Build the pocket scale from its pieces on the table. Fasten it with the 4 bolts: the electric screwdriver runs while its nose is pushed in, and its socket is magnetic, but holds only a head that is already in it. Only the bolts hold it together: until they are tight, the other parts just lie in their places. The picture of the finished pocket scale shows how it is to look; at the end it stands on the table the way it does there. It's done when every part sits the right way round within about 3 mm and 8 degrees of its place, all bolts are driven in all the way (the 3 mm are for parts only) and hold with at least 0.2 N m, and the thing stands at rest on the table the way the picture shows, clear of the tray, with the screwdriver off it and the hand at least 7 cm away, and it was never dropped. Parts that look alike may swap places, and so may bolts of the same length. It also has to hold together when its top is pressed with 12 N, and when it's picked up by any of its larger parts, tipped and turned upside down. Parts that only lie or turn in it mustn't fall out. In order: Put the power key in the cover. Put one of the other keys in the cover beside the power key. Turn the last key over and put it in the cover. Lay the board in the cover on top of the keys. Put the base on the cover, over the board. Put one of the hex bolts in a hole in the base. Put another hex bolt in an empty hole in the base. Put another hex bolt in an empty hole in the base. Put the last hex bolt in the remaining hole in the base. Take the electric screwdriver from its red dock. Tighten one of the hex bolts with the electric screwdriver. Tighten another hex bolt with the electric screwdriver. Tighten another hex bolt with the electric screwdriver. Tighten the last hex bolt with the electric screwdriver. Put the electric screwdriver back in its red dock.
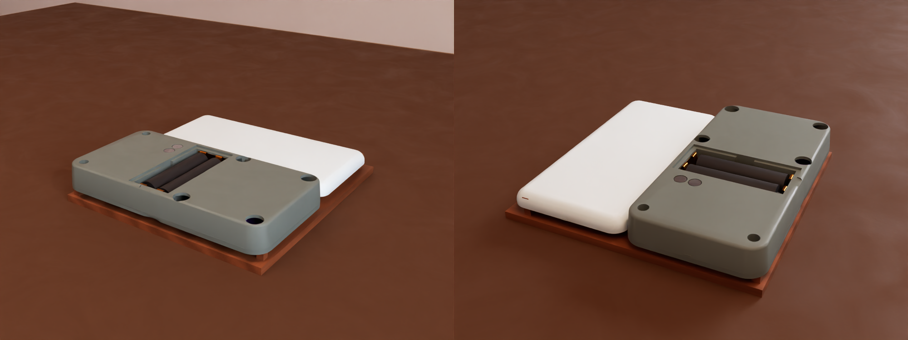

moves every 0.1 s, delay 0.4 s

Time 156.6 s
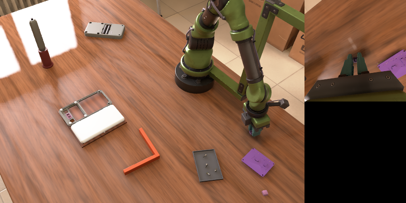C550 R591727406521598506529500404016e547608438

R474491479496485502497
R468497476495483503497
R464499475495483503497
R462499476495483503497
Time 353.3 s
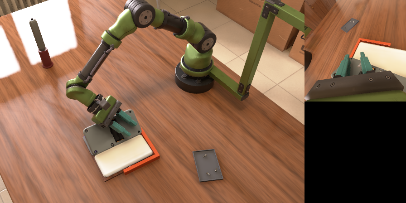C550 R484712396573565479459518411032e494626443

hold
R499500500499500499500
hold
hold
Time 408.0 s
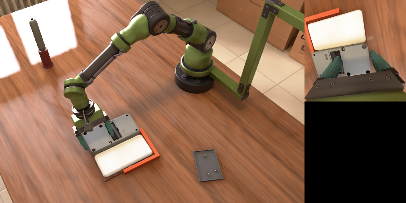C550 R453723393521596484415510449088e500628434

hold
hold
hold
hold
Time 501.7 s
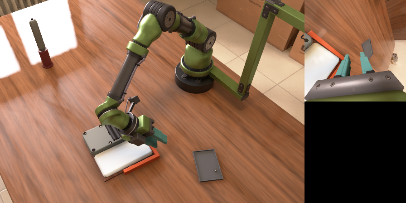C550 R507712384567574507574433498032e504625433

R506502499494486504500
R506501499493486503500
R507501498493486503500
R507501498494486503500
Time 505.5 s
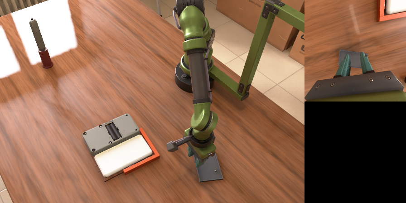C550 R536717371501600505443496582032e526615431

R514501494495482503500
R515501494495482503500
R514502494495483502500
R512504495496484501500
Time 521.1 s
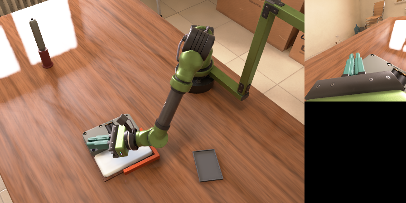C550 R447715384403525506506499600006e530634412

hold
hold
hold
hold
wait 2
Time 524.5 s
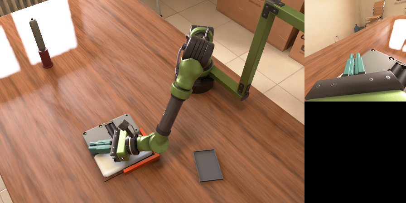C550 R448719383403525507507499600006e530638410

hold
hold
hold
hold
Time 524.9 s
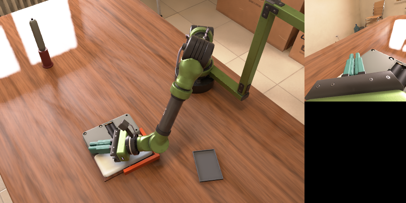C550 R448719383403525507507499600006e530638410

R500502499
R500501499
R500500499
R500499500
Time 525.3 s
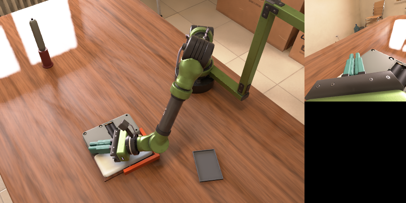C550 R448719383403525507507499600006e530638410

hold
R500500500
R500502500
hold
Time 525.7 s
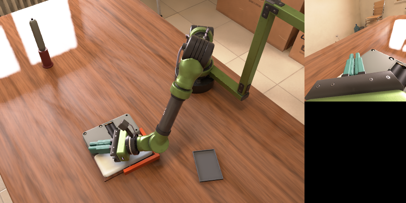C550 R448719383403525506506499600006e530637410

R500502500
hold
hold
hold
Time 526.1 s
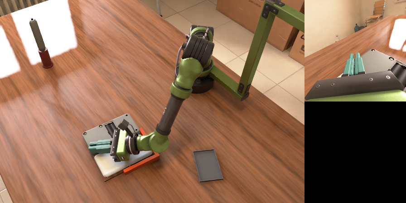C550 R448719383403525506506499600006e530638410

hold
hold
hold
hold
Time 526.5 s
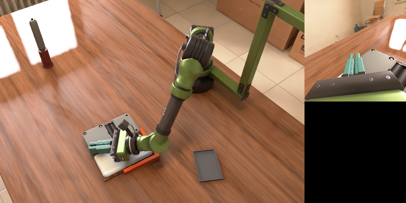C550 R448719383403525506506499600006e530638410

hold
hold
hold
hold
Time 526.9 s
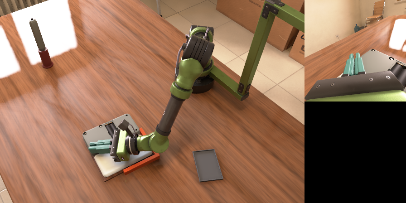C550 R448719383403525506506499600006e530638410

hold
hold
hold
R500501500
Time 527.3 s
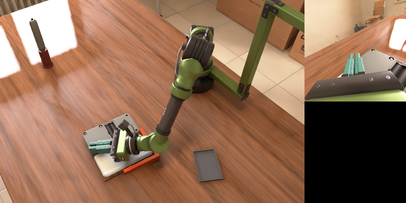C550 R448719383403525506506499600006e530638410

R500500500
R500499500
hold
R500500500
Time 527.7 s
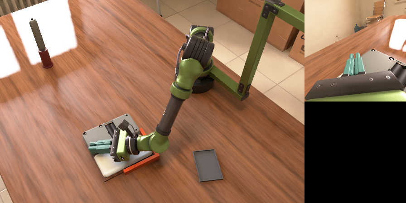C550 R448719383403525506506499600006e530638410

R500502500
R500503500
hold
R500503500
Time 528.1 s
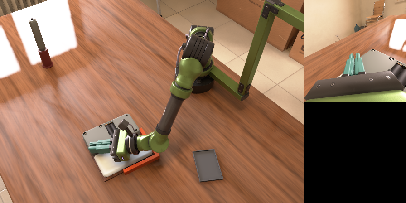C550 R448718383403525506506499600006e530637410

hold
hold
hold
hold
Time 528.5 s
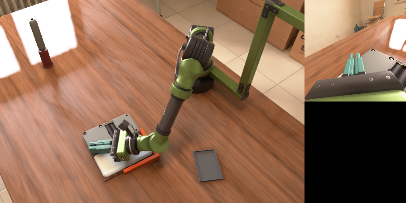C550 R448719383403525506506499600006e530638410

hold
hold
hold
hold
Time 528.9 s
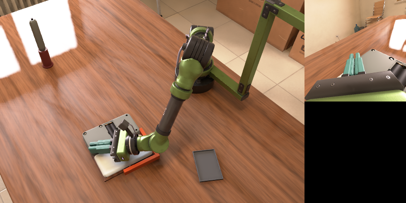C550 R448719383403524506506499600006e530638409

hold
hold
hold
hold
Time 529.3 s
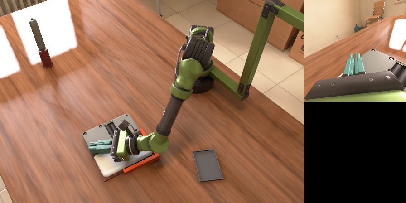C550 R448719383403524506506499600006e530638409

hold
R500501500
hold
R500500501
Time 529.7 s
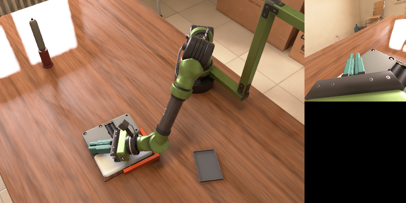C550 R448719383403524506506499600006e530638409

hold
R500501500
hold
R500502500
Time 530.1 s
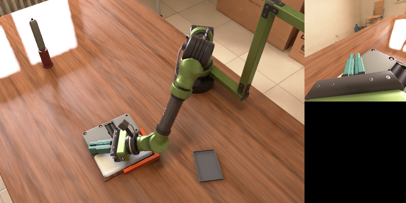C550 R447719383403525506506499600006e530638410

hold
R500503500
hold
hold
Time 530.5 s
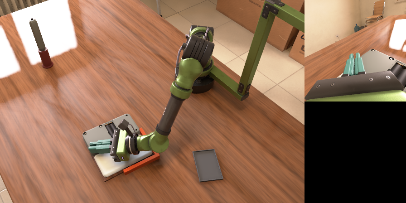C550 R447719383403525506506499600006e530637410

hold
hold
hold
hold
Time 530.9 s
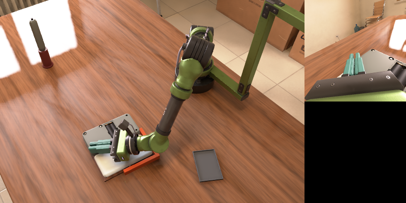C550 R448719383403524506506500600006e530638410

hold
hold
hold
hold
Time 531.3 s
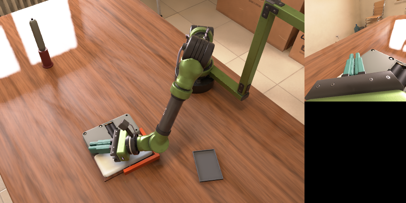C550 R448719383403524506506500600006e530638410

hold
hold
hold
R500502499
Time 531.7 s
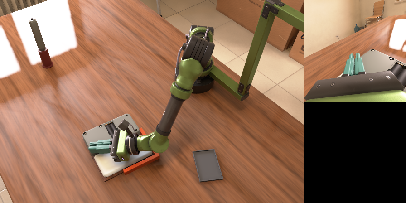C550 R448719383403524506506500600006e530638410

R500501500
R500500500
hold
hold
R500501500
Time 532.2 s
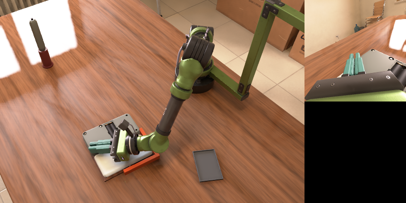C550 R448719383403524506506499600006e530638410

hold
R500502500
hold
hold
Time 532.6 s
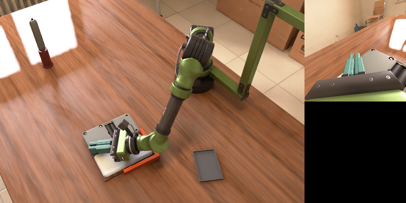C550 R447719383403525506506499600006e530637410

hold
hold
hold
hold
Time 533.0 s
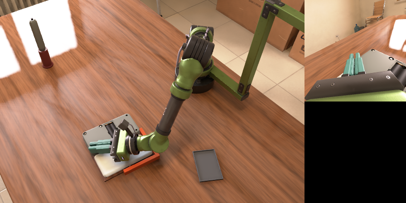C550 R448719383403525506506499600006e530638410

hold
hold
hold
hold
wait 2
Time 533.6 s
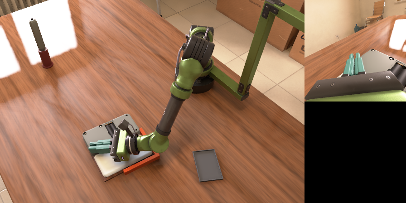C550 R448719383403525506506499600006e530638410

hold
hold
R500501500
R500500500
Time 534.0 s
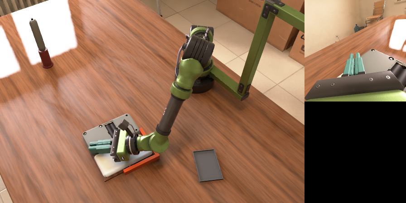C550 R447719383403525506506499600006e530638410

R500499500
R500500500
hold
R500502500
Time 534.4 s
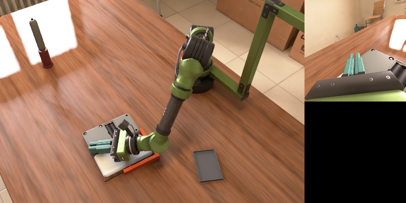C550 R447719383403525506506499600006e530637410

hold
R500502500
hold
hold
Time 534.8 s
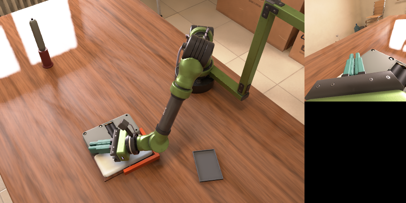C550 R447719383403525506506499600006e530637410

hold
hold
hold
hold
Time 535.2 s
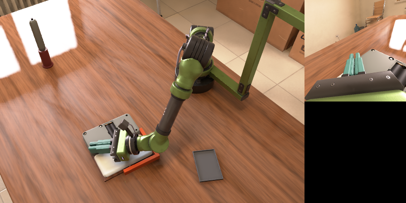C550 R447719383403525506506499600006e530638410

hold
hold
hold
hold
hold
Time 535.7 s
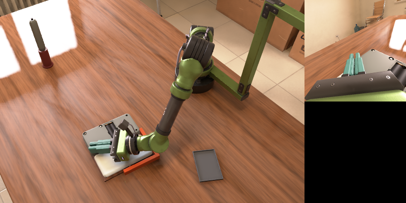C550 R447719383403525506506499600006e530638410

hold
hold
hold
R500501500
R500500500
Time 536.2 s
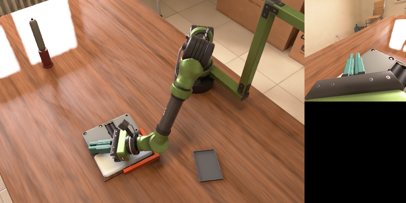C550 R447719383403525506506499600006e530638410

R500499500
R500500500
R500501500
R500502500
R500502500
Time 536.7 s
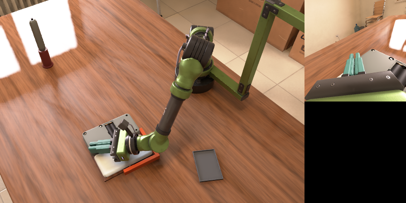C550 R448719383403525506506499600006e530637410

R500503500
hold
hold
hold
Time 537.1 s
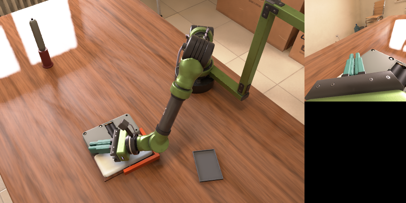C550 R447719383403525506506499600006e530638410

hold
hold
hold
hold
